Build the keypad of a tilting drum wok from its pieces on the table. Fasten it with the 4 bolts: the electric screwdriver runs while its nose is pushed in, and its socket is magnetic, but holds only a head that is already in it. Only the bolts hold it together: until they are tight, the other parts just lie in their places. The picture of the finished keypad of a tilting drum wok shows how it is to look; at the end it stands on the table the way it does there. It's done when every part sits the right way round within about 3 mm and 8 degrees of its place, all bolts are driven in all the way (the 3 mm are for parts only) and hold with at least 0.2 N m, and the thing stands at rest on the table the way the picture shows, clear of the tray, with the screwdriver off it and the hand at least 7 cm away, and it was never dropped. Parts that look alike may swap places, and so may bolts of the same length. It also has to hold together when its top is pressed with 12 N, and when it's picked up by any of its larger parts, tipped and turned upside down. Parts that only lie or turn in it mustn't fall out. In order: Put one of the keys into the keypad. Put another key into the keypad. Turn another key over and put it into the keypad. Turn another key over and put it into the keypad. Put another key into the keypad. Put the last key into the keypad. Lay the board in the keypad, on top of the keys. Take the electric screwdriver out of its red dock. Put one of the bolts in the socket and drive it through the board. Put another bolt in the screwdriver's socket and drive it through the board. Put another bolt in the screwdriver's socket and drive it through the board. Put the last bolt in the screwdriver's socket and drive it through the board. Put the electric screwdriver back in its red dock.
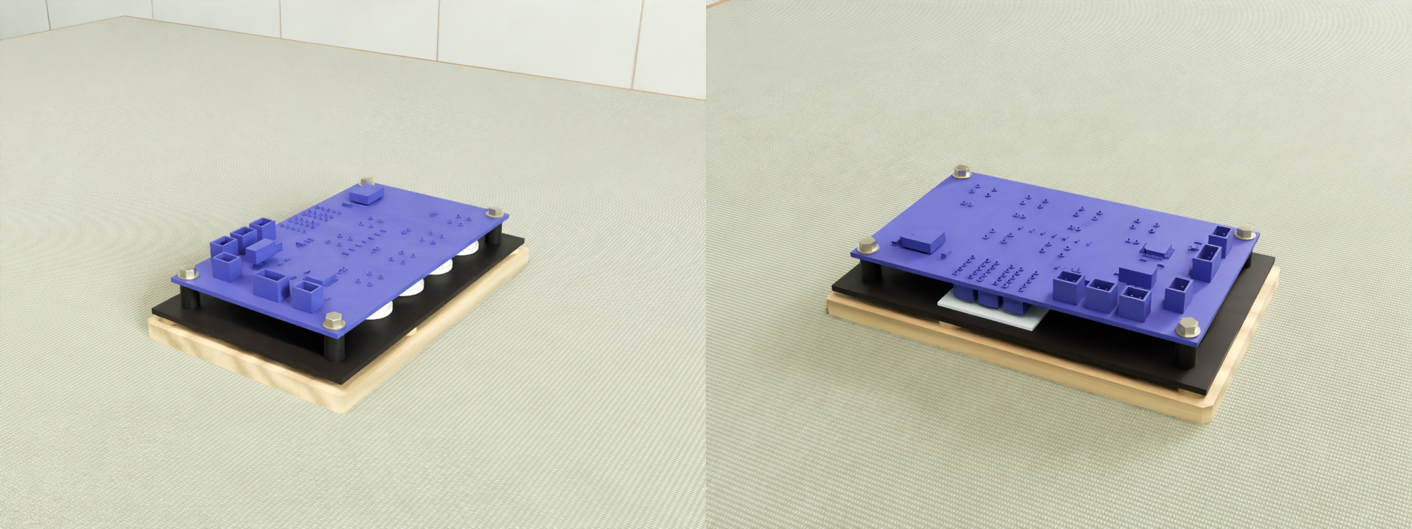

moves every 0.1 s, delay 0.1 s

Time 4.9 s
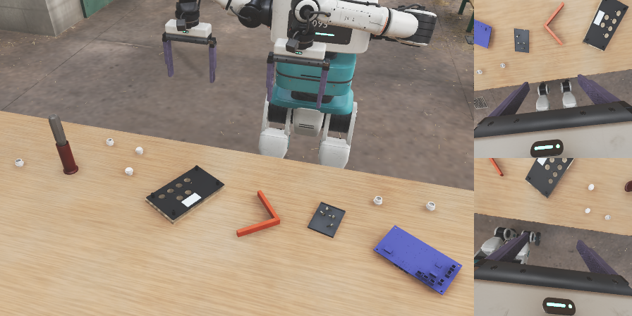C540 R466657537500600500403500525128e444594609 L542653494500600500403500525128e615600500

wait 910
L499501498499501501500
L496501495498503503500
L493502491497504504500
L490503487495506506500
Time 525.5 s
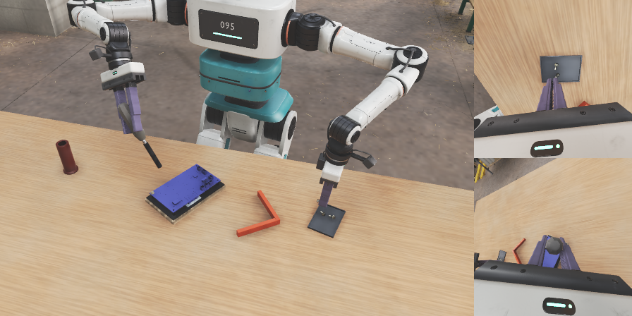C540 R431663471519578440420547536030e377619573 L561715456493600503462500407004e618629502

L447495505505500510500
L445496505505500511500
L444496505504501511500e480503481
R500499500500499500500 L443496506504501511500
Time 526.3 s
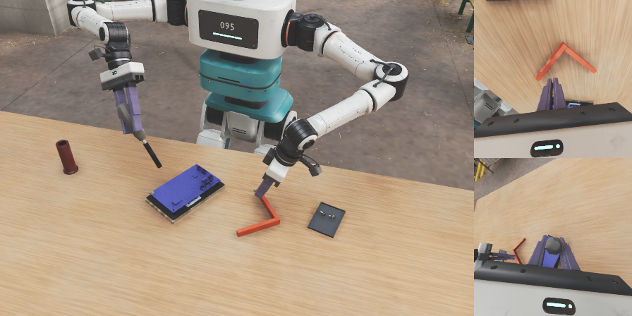C540 R431663471519578441419547536030e377620573 L513711461463591518460502408004e599634486

L444495505504500510500
L444495505504500510500e470508487
L444494505504500511500
L445494504504500511500
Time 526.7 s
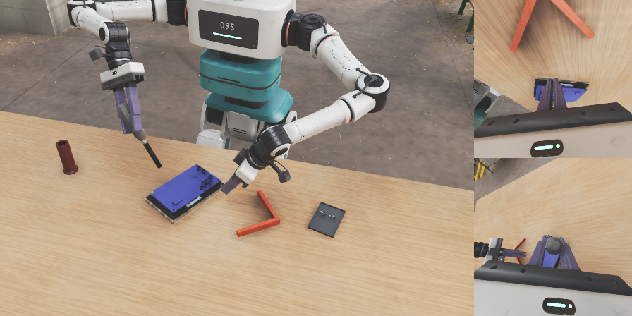C540 R431663471519578441419547536030e377620573 L488708463450583524459502409004e585639480

L445494504504500511500
L447493504503500510500
L453493505503500509500
L462493504502500508500
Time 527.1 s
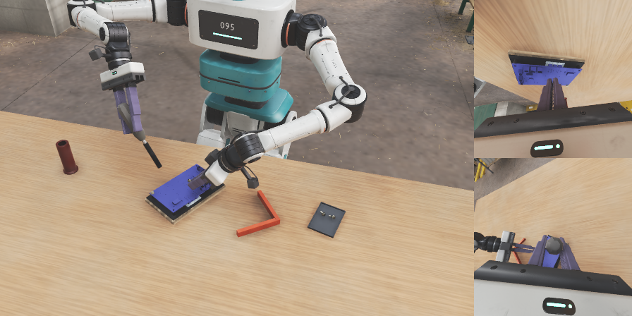C540 R431663471519578441419547536030e377620573 L464705465439573530458502409004e570645478

L470494503502500506500
L480494502
L489495501500500502500
L495497501
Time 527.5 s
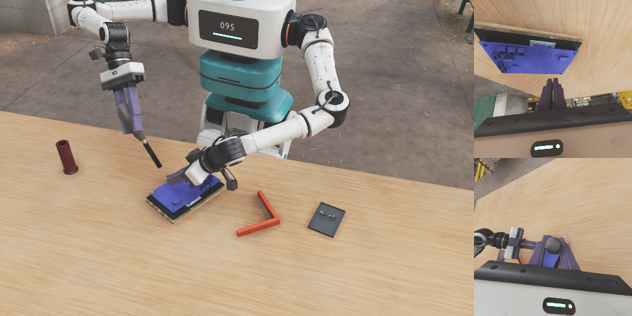C540 R431663471519578441419547536030e377620573 L452703466434568532457501409004e564647477

hold
hold
hold
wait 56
L500499500501500501500
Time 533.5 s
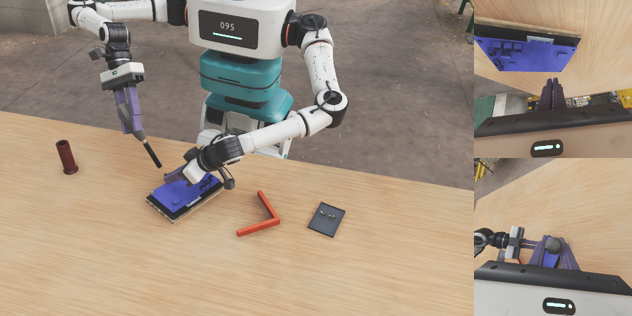C540 R431663471519578441419547536030e377620573 L451703467433567532457500410004e564647477

L498497500502499503500
L497495501503499503500
L496493502502500503500
L495491502501500503500
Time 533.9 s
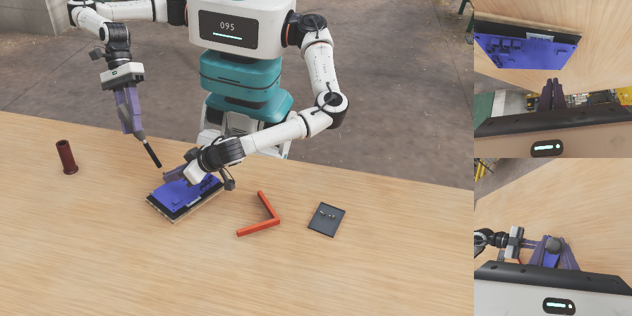C540 R431663471519578441419547536030e377620573 L450700467430563533458502409004e564648478

L495492502
L497493502
L498494502
R500499501501502499500 L498495501
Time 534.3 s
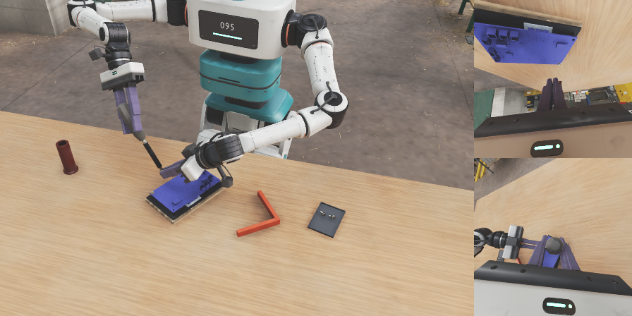C540 R431663471519578441419547536030e377620573 L449697468429562533458501409004e564647478

R500500501503506499500 L498497501
R499500501505509498500 L498497500501500500500
R499501501506512497500
R499502502506513497500
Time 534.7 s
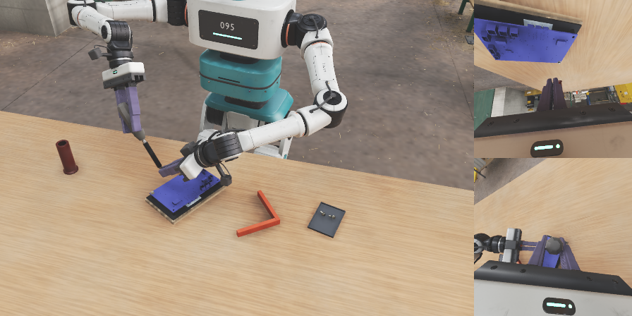C540 R431663471514581443426547549030e378618570 L448697468430562534458502409004e563647477

R500502502507514497500 L500497500
R500502502508514497500
R499502502508515497500
R499503502508516497500 L500498501
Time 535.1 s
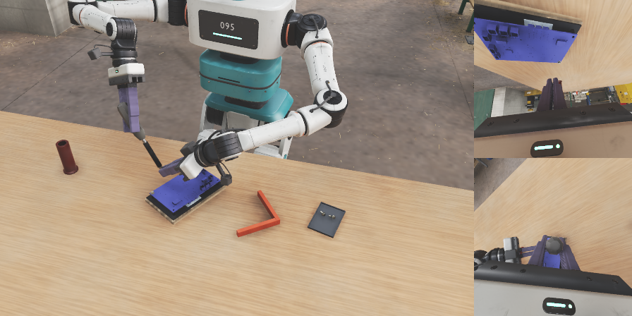C540 R430663472506586450442543568030e381615565 L448696468430563534458502409004e563647477

R499503502508516497500 L499498501
R499502502508516497500
R499502502507516497500 L498499501
R500502502507516497500 L498499500
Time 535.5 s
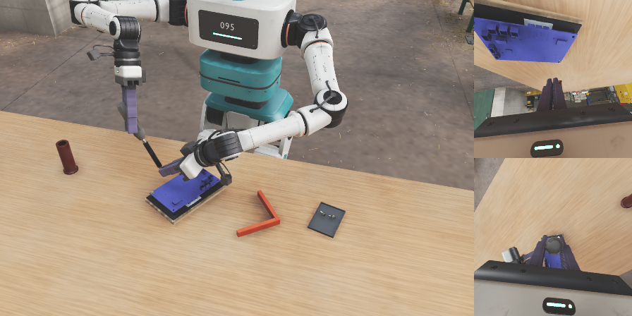C540 R429664473499592460463537585030e385613559 L448696468430563534458502409004e563647477

R500502502508516496500 L499499500
R500500502508516496500 L501500499
R500500503507516496500
R500500503507516497500 L502499500
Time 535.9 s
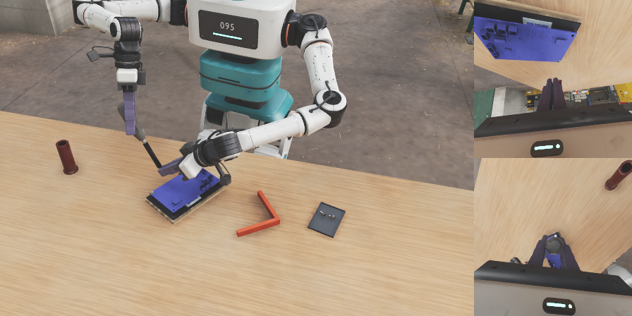C540 R429665473496596472487528595030e389611553 L448696468429562534458502409004e563647477

R500500503508516497500
R500500503508516497500 L501500500
R500500503508516497500 L500500500
R500500503508516497500
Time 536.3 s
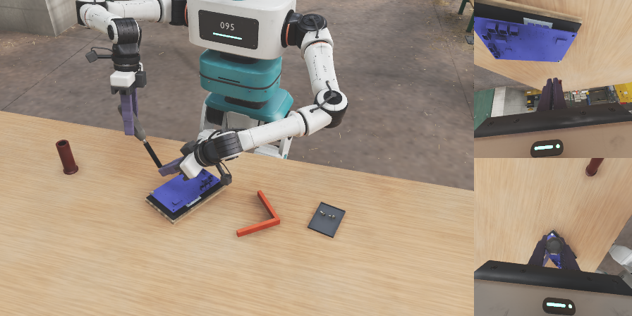C540 R429665474496599485513515598030e394610548 L448696468429562534458502409004e563647477

R500500503508515497500 L500500500
R500500503507515497500
R500500503507515498500
R501499502507514498500
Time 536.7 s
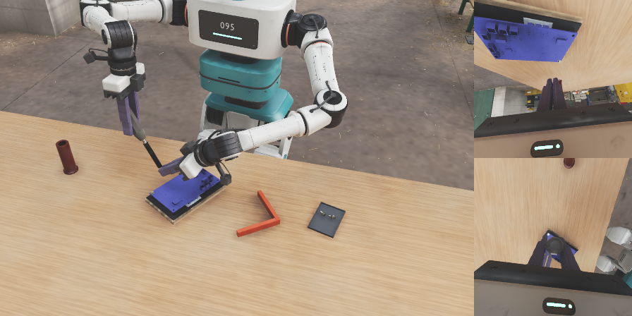C540 R429665475499600497536503593030e398610545 L448696468429562534458502409004e563647477

R501499502507513498500
R501499502506512498500
R500499502504510498500
R500499501503508499500 L500499500
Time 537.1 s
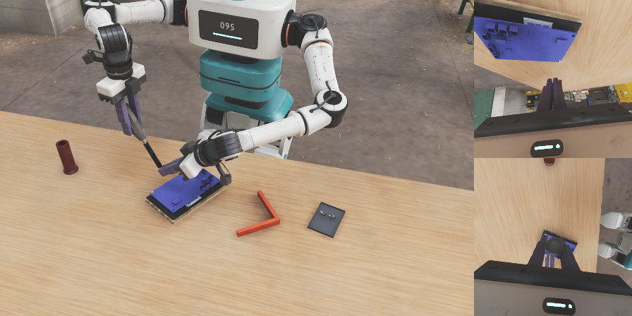C540 R430665476502600505551494586030e401610542 L448696468429562534458502409004e563647477

R500499501503506499500
R500500501503505500500
R500500501
hold
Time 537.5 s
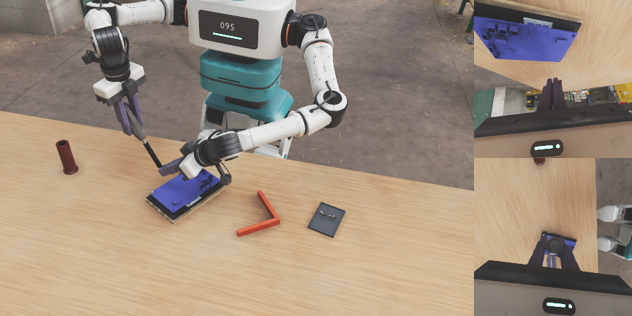C540 R430665476505599509558490581030e402610541 L448696468429562534458502409004e563647477

hold
hold
Re501523495 Le497528510
hold
hold
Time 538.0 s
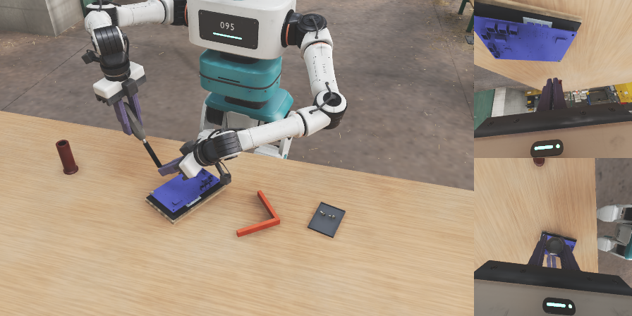C540 R430665477504599509558490581030e402616539 L448696468430563534458502409004e562654480

hold
hold
hold
hold
hold
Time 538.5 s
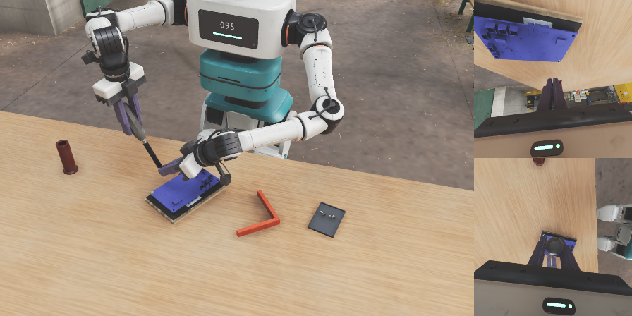C540 R430665476505600509558490581030e402616539 L448696468429562534458502409004e562654480

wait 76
L500500500500500500516
hold
hold
R500499500
R500499500500500500500
hold
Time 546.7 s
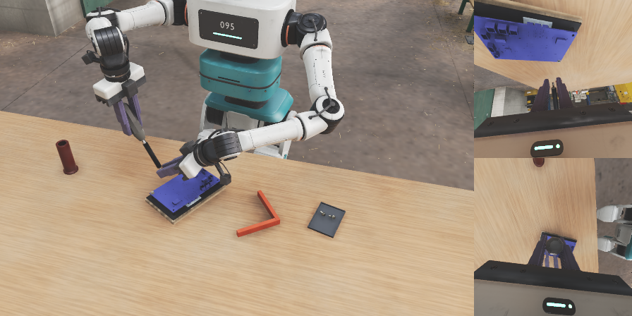C540 R430665476504599509558490581030e403616539 L448696468429562534458502409020e562654480

L501501500
R500497500 L502504499
R499495501e499493502 L504508498
R498492502 L506513498
